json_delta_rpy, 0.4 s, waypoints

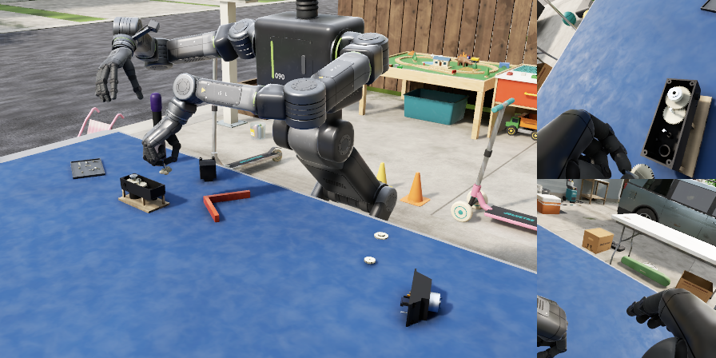R 482 -243 1051, 9 41 -91, 94 26 21, 96, tips 15 -12 123, 21 106 124, 4 106 125, -13 107 122, -28 104 102. L 488 -99 886, -8 8 -99, -78 62 11, 0, tips 18 -36 106, 19 -53 108, 6 -44 66, -10 -42 59, -21 -40 53. Base. Camera 1367 1030 1423, -70 -61 -38, -66 75 0

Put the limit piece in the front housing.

{"right": {"position": {"x": 0.0, "y": 0.2, "z": 0.3}, "rotation": {"roll": -0.1, "pitch": -0.1, "yaw": 0.0}, "thumb": {"thumb_x": -0.1, "thumb_y": 0.1, "thumb_z": 0.0}, "index": {"index_x": 0.0, "index_y": -0.1, "index_z": 0.0}, "middle": {"middle_x": 0.0, "middle_y": -0.1, "middle_z": 0.0}, "ring": {"ring_x": 0.0, "ring_y": -0.1, "ring_z": 0.0}, "little": {"little_x": 0.0, "little_y": -0.1, "little_z": 0.0}}, "left": {"position": {"x": 12.8, "y": -41.3, "z": -22.0}, "rotation": {"roll": -4.7, "pitch": -4.3, "yaw": 3.2}, "thumb": {"thumb_x": 0.3, "thumb_y": -2.7, "thumb_z": -1.1}, "index": {"index_x": 0.4, "index_y": 2.6, "index_z": -1.8}, "middle": {"middle_x": 0.0, "middle_y": -0.1, "middle_z": 0.0}, "ring": {"ring_x": -0.1, "ring_y": -0.2, "ring_z": 0.0}, "little": {"little_x": 0.3, "little_y": 0.0, "little_z": -0.1}}, "base": {"forward": -0.2, "left": -0.2, "turn_left": 0.0}}
